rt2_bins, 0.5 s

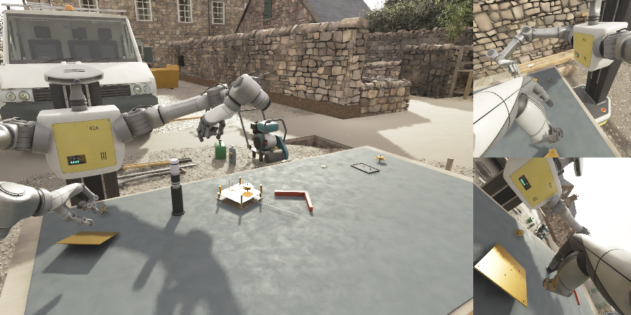R 631 -18 117, -9 55 -83, -79 47 40, 12, tips 15 31 134, 17 71 135, 7 47 80, -11 43 71. L 474 422 250, -40 4 -92, 1 100 4, 31, tips 13 -18 134, 16 -84 135, 7 -47 80, -11 -44 71. Base. Camera 1470 5 549, -83 44 -33, 47 88 -1

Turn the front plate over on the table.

0 145 85 95 159 177 133 226 128 128 128 128 128 128 128 128 128 128 128 128 128 128 128 128 128 128 178 128 128 128 128 128 128 128 128 128 128 128 128 128 128 128
